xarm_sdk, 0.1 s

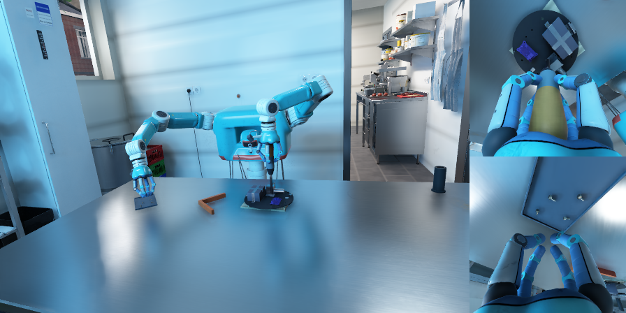R 657 -332 60, 25 26 -93, -41 90 14, 16, tips 0 -15 123, 14 0 123, 0 15 123, -15 0 123. L 527 208 181, -3 -2 -100, 0 -100 2, 27, tips 0 22 122, 20 0 122, 0 -18 122, -19 0 122. Base. Camera 1597 447 483, -91 -33 -24, -32 94 -9
right.set_servo_cartesian([656.9, -331.7, 60.0, 171.3, 19.3, -158.5])
right.set_gripper_position(107)
right.move_thumb(0.0, -14.5, 123.0)
right.move_index(14.4, 0.0, 123.2)
right.move_middle(0.0, 14.8, 123.2)
right.move_ring(-14.9, 0.0, 123.3)
left.set_servo_cartesian([526.9, 207.8, 181.0, 178.9, 1.8, -0.2])
left.set_gripper_position(180)
left.move_thumb(0.0, 21.8, 121.8)
left.move_index(19.6, 0.0, 121.7)
left.move_middle(0.0, -18.4, 121.9)
left.move_ring(-19.0, 0.0, 122.5)
base.move(0.0, 0.0, 0.0)

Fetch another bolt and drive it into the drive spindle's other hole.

right.set_servo_cartesian([673.7, -350.8, 53.4, 169.1, 15.8, -173.9])
right.set_gripper_position(106)
right.move_thumb(0.0, -14.1, 122.8)
right.move_index(14.2, 0.0, 122.9)
right.move_middle(0.0, 14.2, 122.8)
right.move_ring(-14.3, 0.0, 123.2)
left.set_servo_cartesian([526.7, 207.7, 182.2, 178.9, 1.8, -0.3])
left.set_gripper_position(83)
left.move_thumb(1.0, -8.3, 102.7)
left.move_index(-23.4, 0.0, 82.7)
left.move_middle(6.0, 21.6, 86.0)
left.move_ring(19.0, 0.0, 91.5)
base.move(-0.2, 0.0, 0.0)
